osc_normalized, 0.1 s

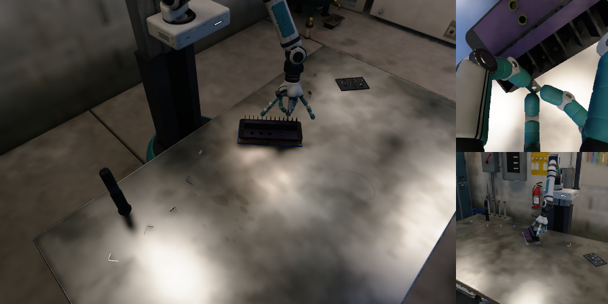R 627 91 85, 19 -24 -95, -61 73 -31, 18, tips 0 -16 133, 108 -35 134, 10 14 132, -10 14 132, -103 -34 137. Base. Camera 1129 -772 973, -46 46 -76, 71 70 -1

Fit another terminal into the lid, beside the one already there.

[-0.006, -0.003, -0.016, 0.000, 0.000, 0.000, 0.96, 0.000, 0.000, 0.000, 0.000, 0.000, 0.000, 0.000, 0.000, 0.000, 0.000, 0.000, 0.000, 0.000, 0.000, 0.000, 0.000, 0.000, 0.000]
